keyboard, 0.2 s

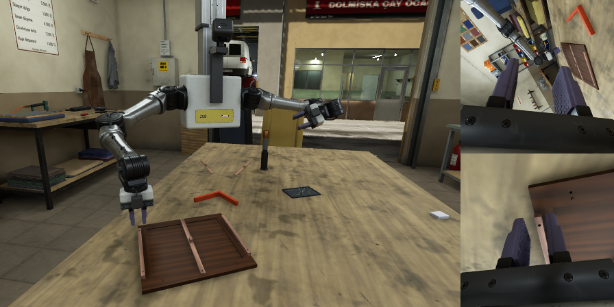R -286 421 768, 0 100 0, 94 0 35, 23. L 312 154 1198, -93 37 -7, 35 78 -51, 44. Base. Camera 1235, 1 25 97, 100 -2 0

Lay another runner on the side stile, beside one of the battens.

R> r4 z7
